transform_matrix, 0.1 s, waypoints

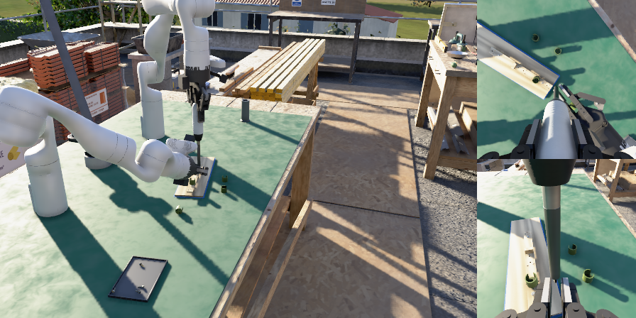R 468 -136 115, -1 87 -49, 100 0 -3, 10. L 469 -109 294, -1 0 -100, 74 -68 0, 32. Camera 958 -1223 702, -28 86 -42, 95 31 1
right matrix: 0.026 1.000 -0.009 0.468 0.488 -0.004 0.873 -0.136 0.873 -0.027 -0.488 0.115; gripper: 0.010
left matrix: 0.677 0.736 -0.005 0.469 0.736 -0.677 0.001 -0.109 -0.003 -0.004 -1.000 0.294; gripper: 0.032

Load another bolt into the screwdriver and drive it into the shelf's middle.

right matrix: 0.034 0.999 -0.013 0.467 0.490 -0.005 0.872 -0.172 0.871 -0.036 -0.490 0.116; gripper: 0.013
left matrix: 0.677 0.736 -0.004 0.466 0.736 -0.677 -0.001 -0.101 -0.004 -0.003 -1.000 0.299; gripper: 0.000
